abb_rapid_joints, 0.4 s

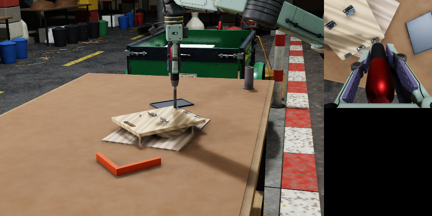R joints -51 111 87 88 68 93 -56, 763 43 188, -1 -1 -100, 31 -95 1, 29. Torso joints 609. Base. Camera 386 1511 483, 27 -92 -28, -96 -27 -2
MoveAbsJ [-51.5,111.1,87.0,88.3,68.1,93.4,-55.9], vmax, fine, tool0;
g_MoveTo 29.3;
Set_torso [609.0];
Set_base [0.0,0.0,0.0];

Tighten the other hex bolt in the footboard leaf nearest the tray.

MoveAbsJ [-51.5,110.9,87.1,88.3,68.1,93.4,-55.8], vmax, fine, tool0;
g_MoveTo 14.7;
